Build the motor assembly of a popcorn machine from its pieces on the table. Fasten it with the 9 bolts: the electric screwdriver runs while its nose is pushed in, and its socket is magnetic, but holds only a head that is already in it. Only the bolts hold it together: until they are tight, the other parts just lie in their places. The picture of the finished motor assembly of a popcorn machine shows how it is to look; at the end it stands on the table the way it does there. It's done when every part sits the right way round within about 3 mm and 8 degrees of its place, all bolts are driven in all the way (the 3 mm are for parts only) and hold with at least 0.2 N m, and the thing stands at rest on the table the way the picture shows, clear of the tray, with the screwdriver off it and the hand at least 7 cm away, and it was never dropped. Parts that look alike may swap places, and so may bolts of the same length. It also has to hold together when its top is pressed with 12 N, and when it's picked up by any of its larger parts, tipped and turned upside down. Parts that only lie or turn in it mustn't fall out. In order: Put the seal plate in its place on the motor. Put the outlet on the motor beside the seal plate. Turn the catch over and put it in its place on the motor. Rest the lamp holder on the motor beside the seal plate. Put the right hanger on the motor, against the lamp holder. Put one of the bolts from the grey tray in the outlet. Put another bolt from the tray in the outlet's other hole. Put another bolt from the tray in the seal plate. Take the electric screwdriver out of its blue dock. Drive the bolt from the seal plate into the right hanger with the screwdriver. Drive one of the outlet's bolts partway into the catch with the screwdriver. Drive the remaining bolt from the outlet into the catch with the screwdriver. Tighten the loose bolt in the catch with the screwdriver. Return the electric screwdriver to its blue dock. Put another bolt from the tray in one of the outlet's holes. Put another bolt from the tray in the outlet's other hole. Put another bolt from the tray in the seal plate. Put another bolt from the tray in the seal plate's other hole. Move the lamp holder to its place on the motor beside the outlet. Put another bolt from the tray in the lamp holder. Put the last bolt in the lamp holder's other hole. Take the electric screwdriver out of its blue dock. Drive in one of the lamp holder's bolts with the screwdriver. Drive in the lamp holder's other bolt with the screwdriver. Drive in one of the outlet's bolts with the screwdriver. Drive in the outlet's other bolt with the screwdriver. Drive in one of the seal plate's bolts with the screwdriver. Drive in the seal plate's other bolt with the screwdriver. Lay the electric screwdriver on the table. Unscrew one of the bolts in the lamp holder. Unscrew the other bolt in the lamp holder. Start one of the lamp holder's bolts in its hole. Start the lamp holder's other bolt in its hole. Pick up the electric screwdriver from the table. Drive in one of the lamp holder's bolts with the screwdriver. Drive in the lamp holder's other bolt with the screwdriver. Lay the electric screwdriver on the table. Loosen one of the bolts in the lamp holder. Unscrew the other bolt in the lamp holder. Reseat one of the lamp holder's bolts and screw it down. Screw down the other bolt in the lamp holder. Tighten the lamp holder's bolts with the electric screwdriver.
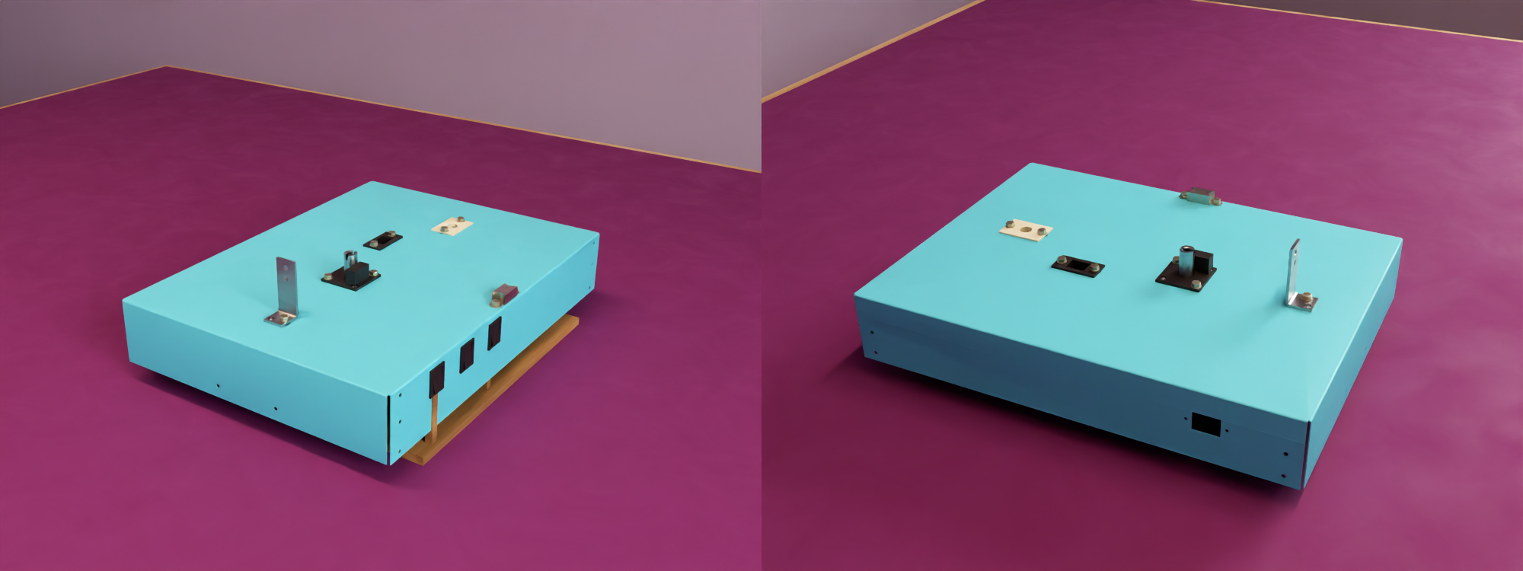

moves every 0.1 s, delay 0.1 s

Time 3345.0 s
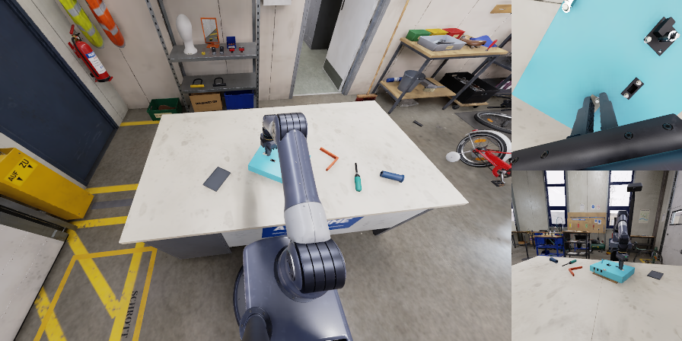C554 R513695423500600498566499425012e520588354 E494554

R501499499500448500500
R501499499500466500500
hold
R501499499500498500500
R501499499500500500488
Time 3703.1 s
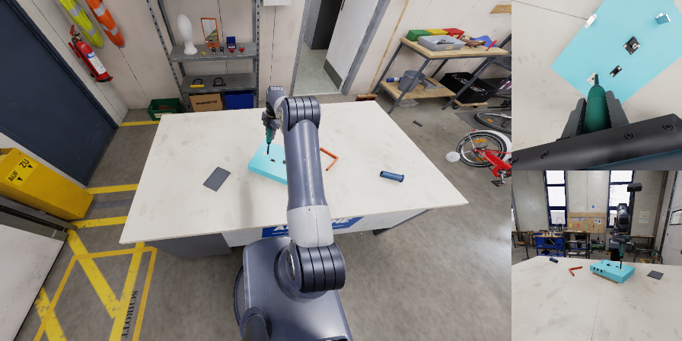C554 R514661424496600497558500419031e523571347 E494554

hold
hold
R501503499
hold
hold
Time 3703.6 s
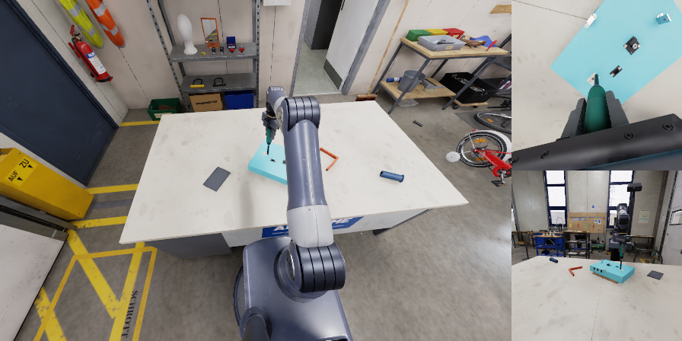C554 R514661424496600497559500419031e523572347 E494554

R501503499
hold
hold
R501503499
hold
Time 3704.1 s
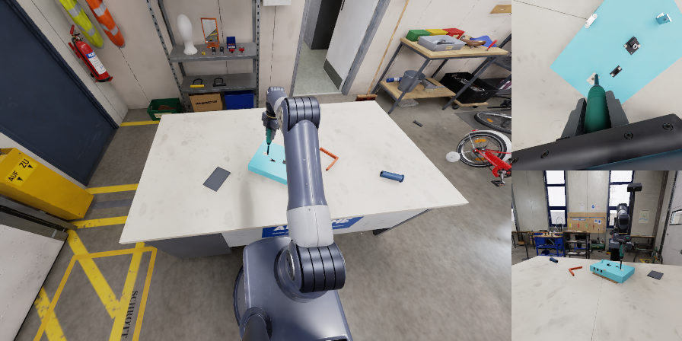C554 R514661424496600497558500419031e523572347 E494554

hold
hold
hold
hold
hold
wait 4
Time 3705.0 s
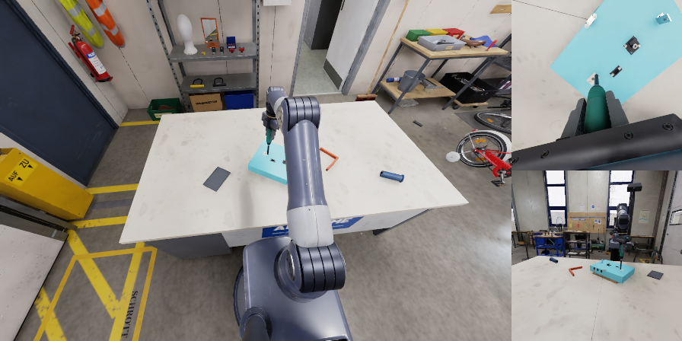C554 R514661424496600497558500419031e523572347 E494554

hold
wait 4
R501500499
R500496499
R500490500
R500484500
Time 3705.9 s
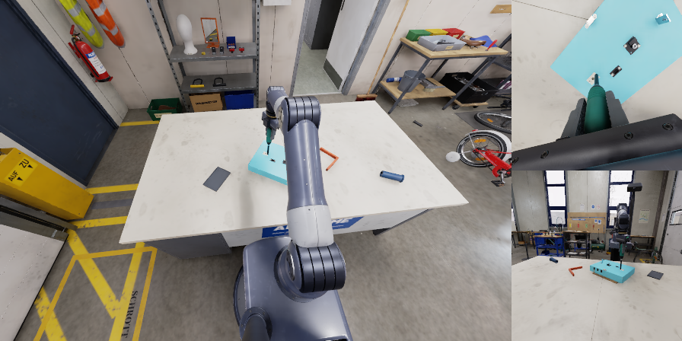C554 R514661424496600497558500419031e523571346 E494554

R497479498
R493482496500500499500
R494489497500500499500
R498495499
hold
